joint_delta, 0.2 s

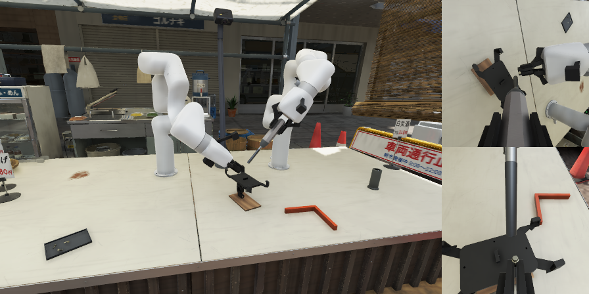R joints 18 1 3 137 74 50 -125, 445 -40 174, 0 79 -61, 100 0 0, 2. L joints 49 -21 -31 127 28 62 -5, 442 119 330, 0 -60 -80, -21 -78 59, 30. Camera 1206 -245 491, -94 18 -29, 18 98 2

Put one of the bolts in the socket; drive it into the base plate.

R508507508496511488501498 L500499499500501501499470
